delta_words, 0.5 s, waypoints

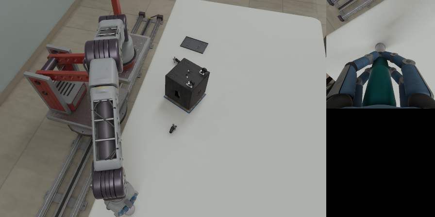R -135 869 171, 1 100 1, 63 -1 77, 5, tips 20 -10 145, 18 10 145, -18 10 145, -18 -11 145. Base. Camera 1001, 0 84 54, 100 0 0

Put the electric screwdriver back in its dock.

R down 4 tipaway 0 close 5t499507497i500489496m500490496r500512495 B500500500
